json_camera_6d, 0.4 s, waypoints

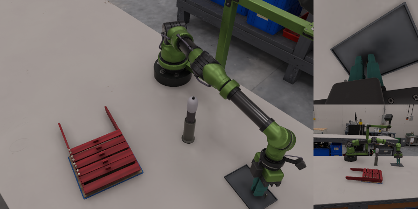R 317 268 968, -10 80 59, -15 -60 79, 11. Camera 910, 0 -68 -73
{"arm": {"position": [0.317, 0.268, 0.968], "rotation": [-0.983, 0.006, -0.181, -0.149, -0.596, 0.789], "gripper": 0.011}}

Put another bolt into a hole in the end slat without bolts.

{"arm": {"position": [0.318, 0.269, 0.968], "rotation": [-0.984, 0.005, -0.180, -0.147, -0.597, 0.789], "gripper": 0.000}}
